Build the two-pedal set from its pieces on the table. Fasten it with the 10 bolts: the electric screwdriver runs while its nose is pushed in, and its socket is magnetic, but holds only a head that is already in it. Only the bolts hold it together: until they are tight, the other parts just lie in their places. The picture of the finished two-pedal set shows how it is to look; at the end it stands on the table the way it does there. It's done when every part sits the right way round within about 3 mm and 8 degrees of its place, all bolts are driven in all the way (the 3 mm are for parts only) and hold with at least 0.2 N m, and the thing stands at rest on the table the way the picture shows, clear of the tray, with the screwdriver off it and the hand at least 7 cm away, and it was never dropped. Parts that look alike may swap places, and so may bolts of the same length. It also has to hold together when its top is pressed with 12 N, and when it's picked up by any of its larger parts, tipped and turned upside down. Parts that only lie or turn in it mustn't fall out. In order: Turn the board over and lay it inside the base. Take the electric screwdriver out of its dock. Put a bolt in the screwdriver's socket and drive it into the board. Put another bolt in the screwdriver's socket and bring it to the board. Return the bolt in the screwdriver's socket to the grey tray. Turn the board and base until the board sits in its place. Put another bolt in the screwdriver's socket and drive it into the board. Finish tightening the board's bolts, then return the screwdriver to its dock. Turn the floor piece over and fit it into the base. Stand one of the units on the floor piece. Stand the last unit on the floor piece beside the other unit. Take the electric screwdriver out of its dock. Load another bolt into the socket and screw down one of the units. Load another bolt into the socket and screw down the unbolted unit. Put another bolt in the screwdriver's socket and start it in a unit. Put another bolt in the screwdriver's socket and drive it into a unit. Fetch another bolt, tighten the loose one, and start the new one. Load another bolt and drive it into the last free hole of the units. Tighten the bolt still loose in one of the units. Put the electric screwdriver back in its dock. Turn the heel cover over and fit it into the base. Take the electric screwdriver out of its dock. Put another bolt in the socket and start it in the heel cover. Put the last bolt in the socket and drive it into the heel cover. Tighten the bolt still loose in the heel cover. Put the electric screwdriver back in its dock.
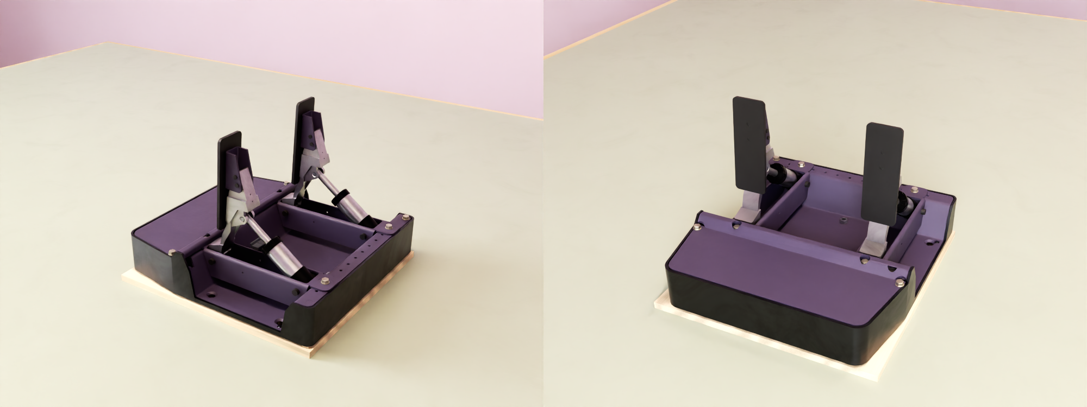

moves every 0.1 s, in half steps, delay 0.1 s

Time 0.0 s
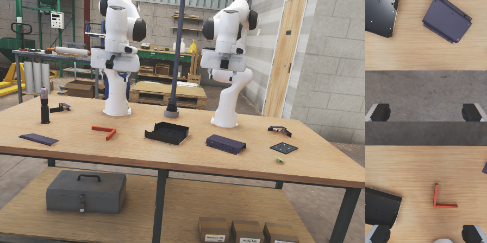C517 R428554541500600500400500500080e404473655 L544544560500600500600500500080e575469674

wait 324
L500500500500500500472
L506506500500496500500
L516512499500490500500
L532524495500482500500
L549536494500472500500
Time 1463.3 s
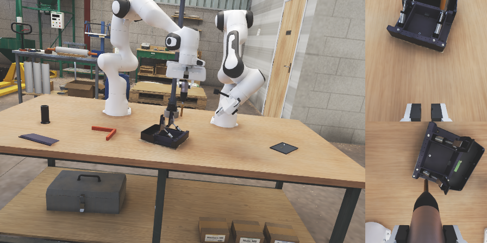C517 R506565593499600499400499501037e418473664 L550592585436577502502500600011e567470669

R525552491
R517536494
R509520497
R504506499
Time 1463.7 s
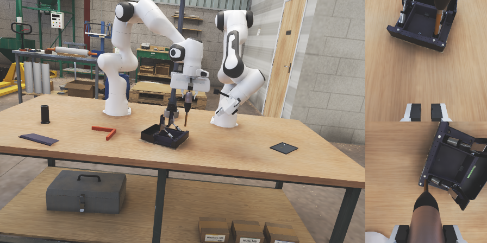C517 R511576591499600499400499501037e424477657 L550592585436577502502500600011e567470669

hold
hold
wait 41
R500500500
R500502500
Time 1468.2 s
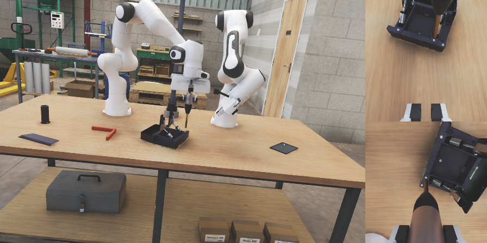C517 R512578591500600498400500501037e424477656 L550592585436577502502500600011e567470669

R500506500
R499510498
R499512498
R501514497
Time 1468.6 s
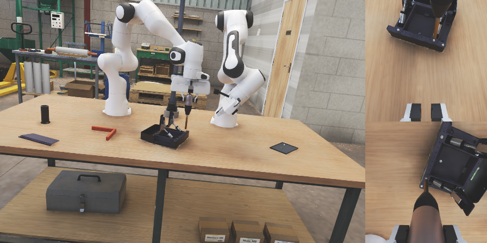C517 R512580591500600498400500501037e425478656 L550592585436577502502500600011e567470669

R502512499
R500510500
R499506498
R499506498
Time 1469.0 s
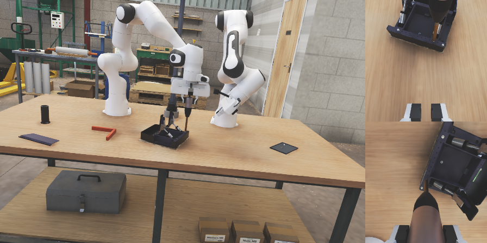C517 R512583591500600498400500501037e426478654 L550592585436577502502500600011e567470669

hold
R500502500
R500500500
R500502500
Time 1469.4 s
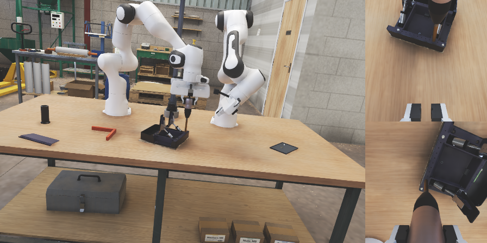C517 R512584590500600498400500501037e426479654 L550592585436577502502500600011e567470669

R500504500
R500506500
R500508500
R500508500
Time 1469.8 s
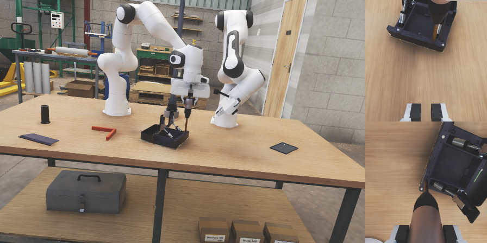C517 R512584590499600498400499501037e426479654 L550592585436577502502500600011e567470669

R500510500
R498512501
hold
R498510501
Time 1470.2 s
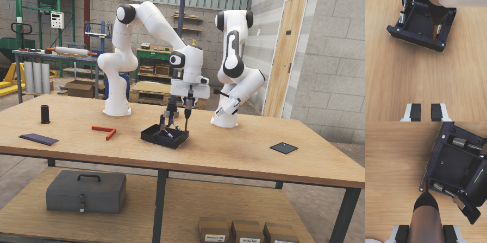C517 R512585590499600498400499501037e426479653 L550592585436577502502500600011e567470669

hold
hold
hold
R500508500
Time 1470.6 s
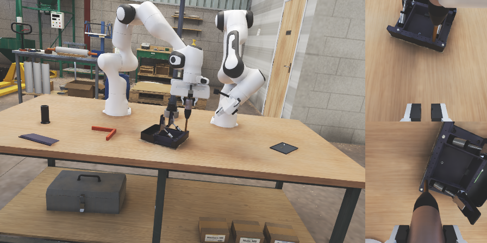C517 R512585590500600498400500501037e426479653 L550592585436577502502500600011e567470669

hold
hold
hold
hold
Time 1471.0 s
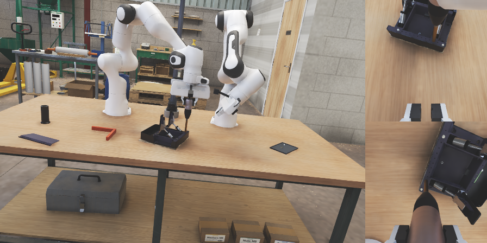C517 R512585590499600499400499501037e427479653 L550592585436577502502500600011e567470669

hold
hold
hold
hold
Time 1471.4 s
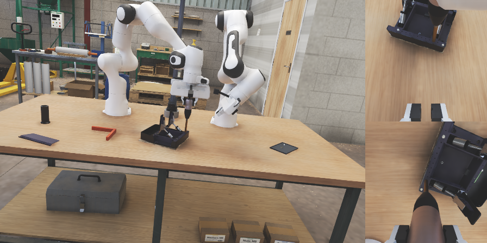C517 R512585590499600499400499501037e427479653 L550592585436577502502500600011e567470669

hold
hold
hold
hold
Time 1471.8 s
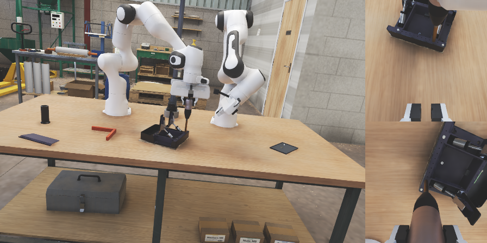C517 R512585590499600498400499501037e426479653 L550592585436577502502500600011e567470669

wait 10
R499506503
R499504503
R498500501
R500500500
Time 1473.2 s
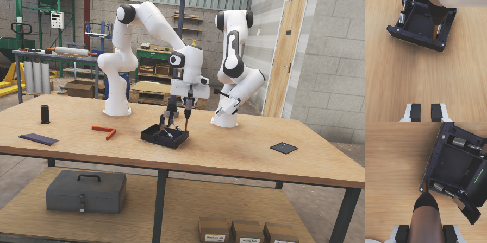C517 R512585591500600498400500501037e426479654 L550592585436577502502500600011e567470669

R500498500
hold
R500498500
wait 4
R500496500
hold
hold
hold
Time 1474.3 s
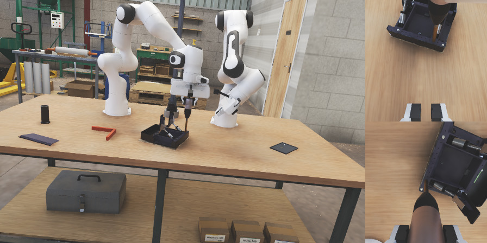C517 R512584590500600498400500501037e426479654 L550592585436577502502500600011e567470669

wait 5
R500494500
R500490500
R500486500
R500476500
R500468500
R500458500
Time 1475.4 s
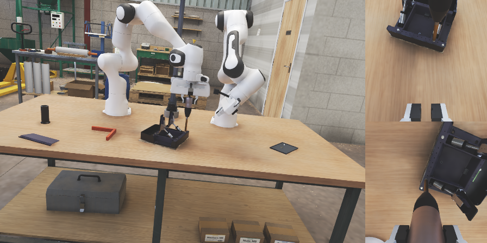C517 R512582591500600498400500501037e425478655 L550592585436577502502500600011e567470669

R501460502
R501466502
R501478502
R500488500
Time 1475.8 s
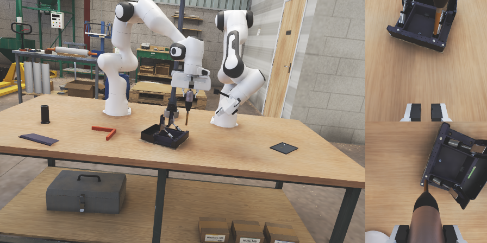C517 R512574591500600498400500501037e423476658 L550592585436577502502500600011e567470669

hold
hold
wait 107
R491498499
R480498496
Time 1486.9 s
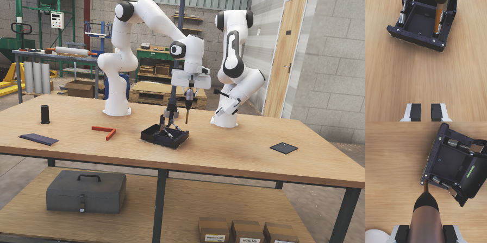C517 R512572591500600498400500501037e423476658 L550592585436577502502500600011e567470669

R462494494
R445494494
R429492491
R418492490
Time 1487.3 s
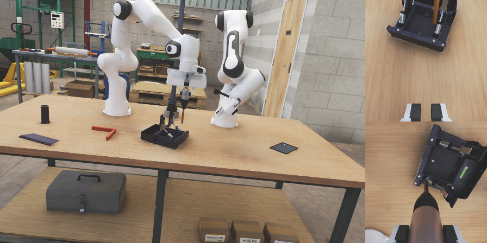C517 R504572590500600498400500501037e419474661 L550592585436577502502500600011e567470669

R415492492
R413492492
R413492492
R413492492
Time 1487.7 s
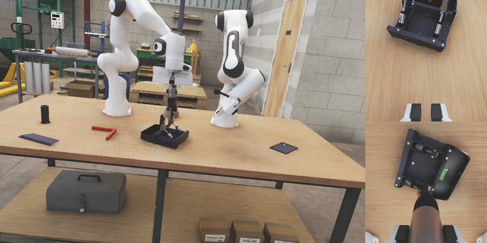C517 R487571588500600498400500501037e412471668 L550592585436577502502500600011e567470669

R413492494
R411490493
R413490494
R414490496
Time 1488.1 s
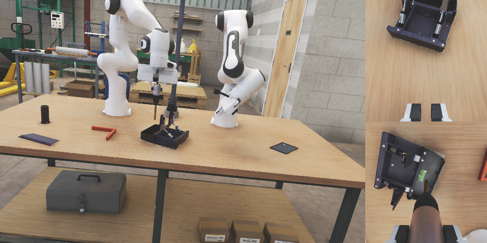C517 R468569586500600498400500501037e405469676 L550592585436577502502500600011e567470669

R413490501
R412490503
R413492505e469500534
R413494505
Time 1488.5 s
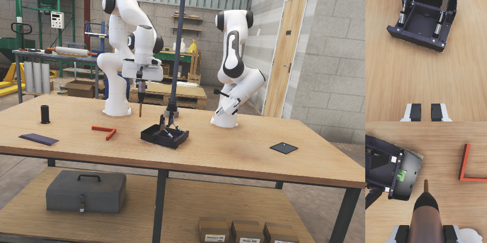C517 R449568586500600498400500501037e399469685 L550592585436577502502500600011e567470669

R413494505
R412492503
R415490504
R417490506
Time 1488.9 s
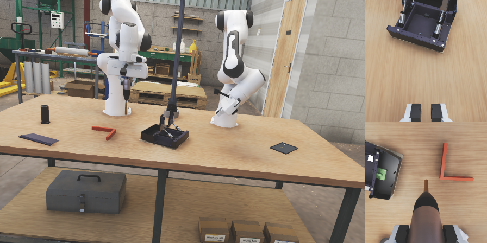C517 R430567587500600498400500501037e394469692 L550592585436577502502500600011e567470669

R417490506
R413492505
R413492505
R415494506
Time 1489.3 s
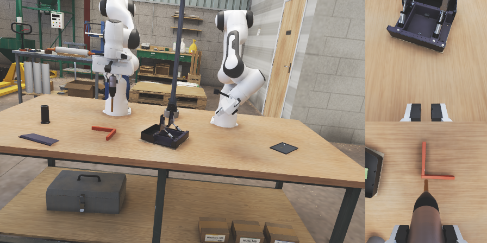C517 R412565588500600498400500501037e391471698 L550592585436577502502500600011e567470669

R416496508
R414496509
R414492509
R415492511
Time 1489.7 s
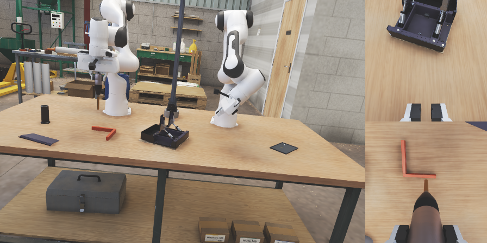C517 R396565589500600498400500501037e389472703 L550592585436577502502500600011e567470669

R415494512
R414496513e493504509
R414494513
R416494514
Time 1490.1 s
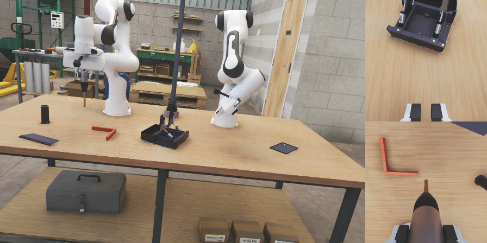C517 R375564592500600498400500501037e388472705 L550592585436577502502500600011e567470669

R419494516
R417496516
R414496515
R412496516
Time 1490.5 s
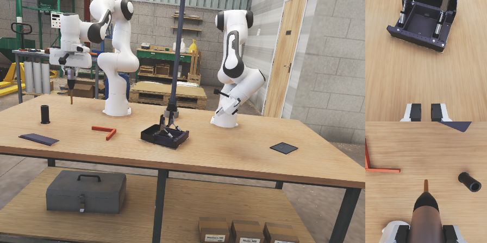C517 R357563595500600498400500501037e388473705 L550592585436577502502500600011e567470669

R413494518
R414496521
R416498521
R416502521
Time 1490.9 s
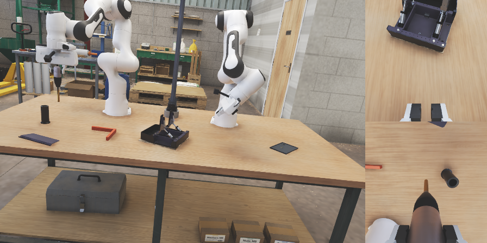C517 R338562599500600498400500501037e387472702 L550592585436577502502500600011e567470669

R425512522
R437524520
R457540511
R477556506
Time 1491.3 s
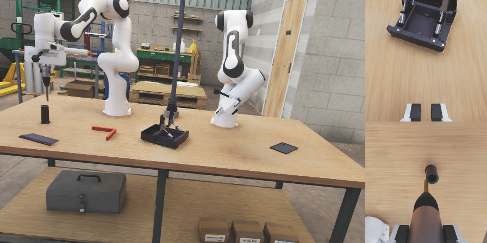C517 R324564603500600498400500501037e385471697 L550592585436577502502500600011e567470669

R492568503
R498572501
R501570497
R503566497
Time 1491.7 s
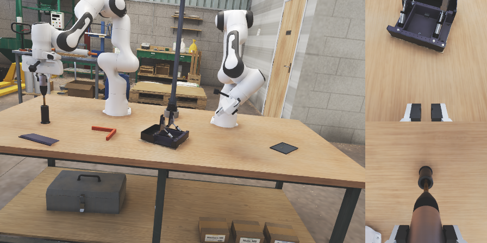C517 R319579604500600498400500501037e383470686 L550592585436577502502500600011e567470669

R504554499
R504540499
R502524499
R502516499
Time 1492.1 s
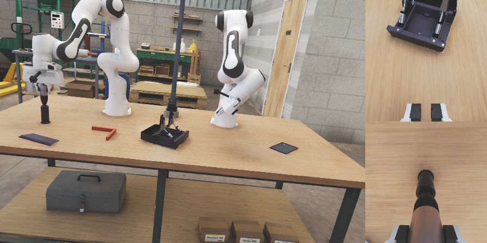C517 R319591604500600498400500501037e383470675 L550592585436577502502500600011e567470669

R500510500
R500506500
hold
R500500500500500500523
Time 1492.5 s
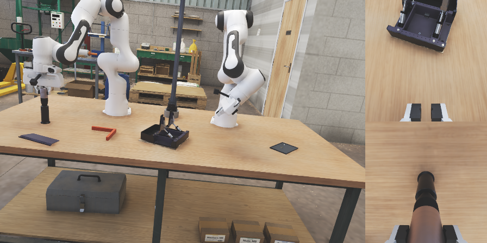C517 R319594604500600498400500501037e383471671 L550592585436577502502500600011e567470669

hold
hold
hold
hold
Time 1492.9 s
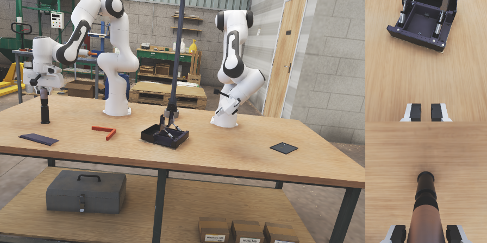C517 R319594604500600498400500501052e383471671 L550592585436577502502500600011e567470669

hold
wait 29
R498492501
R498482501
R500466500
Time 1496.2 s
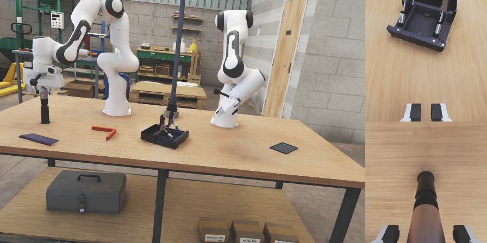C517 R319593604500600498400500501060e383471672 L550592585436577502502500600011e567470669

R503454497500502500520
R506446487500508500500
R512450475500514500500e499500534
R519466457500526500500
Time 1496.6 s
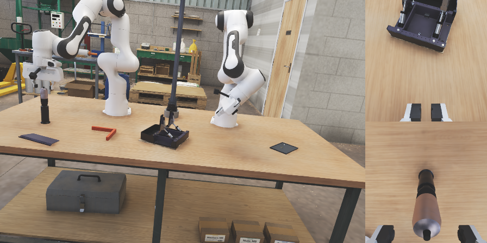C517 R319584603499600498400499504078e383470681 L550592585436577502502500600011e567470669

R526486447499536498500
R530504439499546498500
R530516439499552498500
R531524438499554498500
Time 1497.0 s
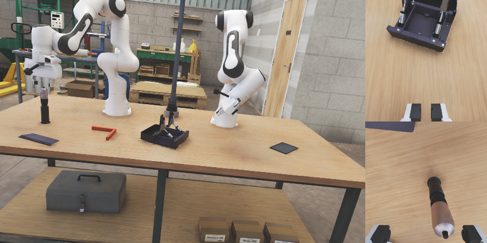C517 R324580593499600498405500530080e384470678 L550592585436577502502500600011e567470669

R531528438500554500500
R530532441500554500500
R530534439498554501500
R528532441497554499500
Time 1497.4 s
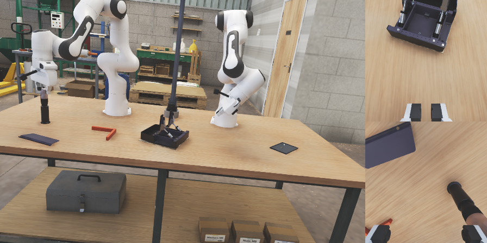C517 R331586579499600498425500566080e387472663 L550592585436577502502500600011e567470669

R530532439497554499500
R530534439497554499500
R530536439499554498500
R528536440499554498500
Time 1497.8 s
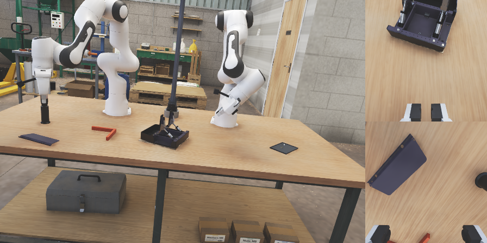C517 R338593566499600497458502591080e392476649 L550592585436577502502500600011e567470669

R530536439497554499500
R530536441498554501500
R529534443498552501500
R527530448497546499500e528536454
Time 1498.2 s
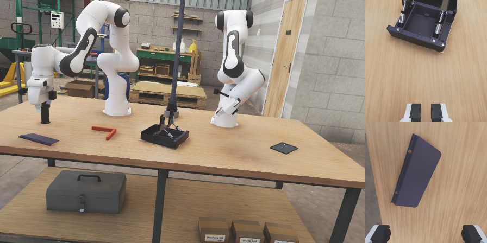C517 R344601553499600497499503600080e397483636 L550592585436577502502500600011e567470669

R521526457497540499500
R515518469499528498500
R507510483500516500500
R502504493498506501500
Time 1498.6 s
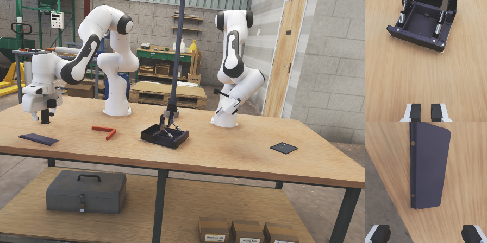C517 R348606545499600497527503596080e402490628 L550592585436577502502500600011e567470669

R502502499
hold
hold
hold
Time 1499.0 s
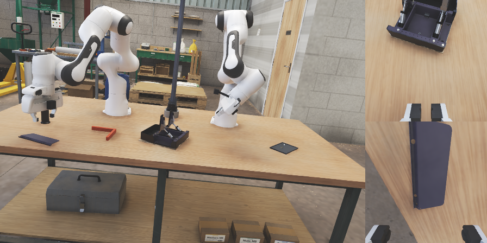C517 R349607543498600497532504595080e402490627 L550592585436577502502500600011e567470669

R500500500
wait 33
R500502500
R500508500
R501516502
R501530502
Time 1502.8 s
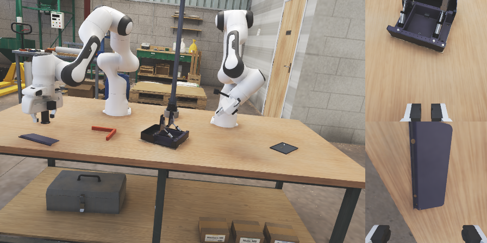C517 R349608543498600497532504595080e402490627 L550592585436577502502500600011e567470669

R503544501500502500500
R505556502
R503560503
R501560502
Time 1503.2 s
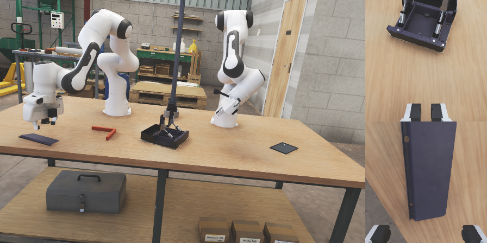C517 R350616544498600497532504595080e402495623 L550592585436577502502500600011e567470669

R500554500
R500544500
R500536500
R500524500
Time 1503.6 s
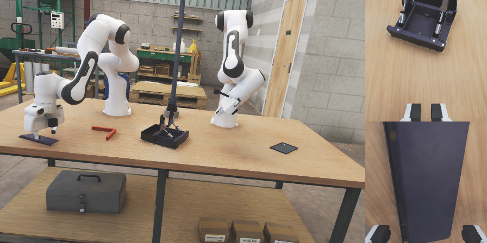C517 R350629544499600497533503594080e401501617 L550592585436577502502500600011e567470669

R500514500
R500508500
R500506500
R501504497
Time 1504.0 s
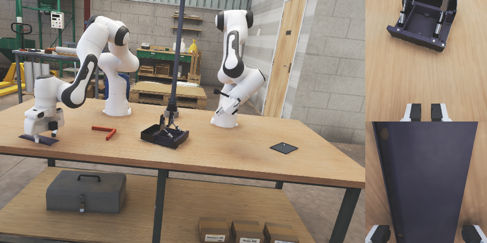C517 R350632544498600497532504595080e400503615 L550592585436577502502500600011e567470669

hold
R500502500
R501504502
hold
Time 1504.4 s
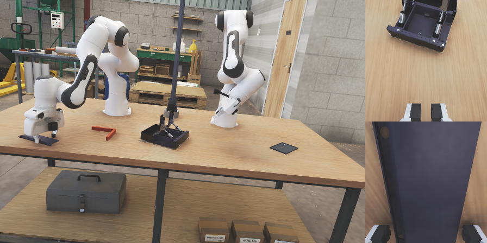C517 R350632544498600497533504594080e400504615 L550592585436577502502500600011e567470669

R500504500
R500502500
hold
R500500500
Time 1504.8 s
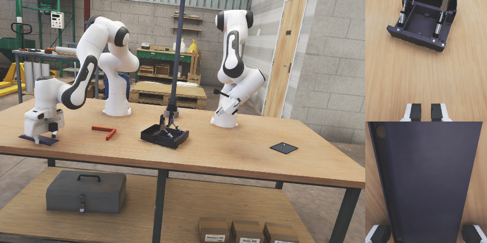C517 R350633544498600497533504594080e400504615 L550592585436577502502500600011e567470669

hold
R500502500
hold
R500502500
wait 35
R500504500
R500502500
R500502500498500501497
R500502500498500501497
hold
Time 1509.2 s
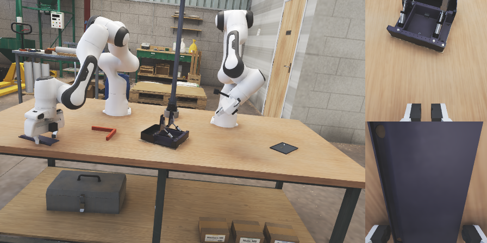C517 R350633544499600497533504594080e400504615 L550592585436577502502500600011e567470669

R499502498498500501497
hold
R500502500500500500497
hold
R500502500501500502497
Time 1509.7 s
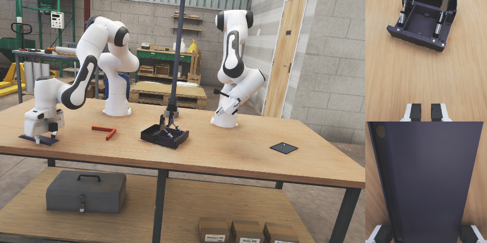C517 R350633544499600497533504594073e400504615 L550592585436577502502500600011e567470669

hold
hold
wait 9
R500502500498500501497
hold
